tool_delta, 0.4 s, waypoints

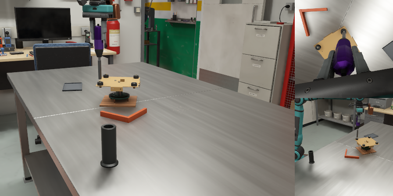R -192 107 1174, 0 100 0, -94 0 34, 34. Base. Camera 398, 1 29 96, 100 -2 0

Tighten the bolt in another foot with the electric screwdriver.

R500500504500500500490 B500500500
